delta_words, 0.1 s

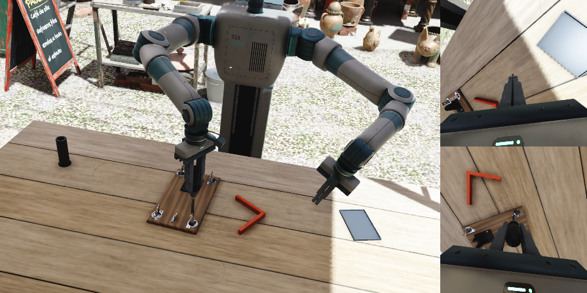R -19 822 1033, 1 100 -1, -68 0 -73, 33. L 405 908 1102, -24 94 24, 74 34 -58, 2. Base. Camera 982, 4 54 84, 100 -8 0

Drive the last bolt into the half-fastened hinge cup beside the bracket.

R right 1 down 5 near 1 tipaway 0 close 10 L left 35 up 2 away 5 tipaway 7 ccw 11 close 2 B500500500
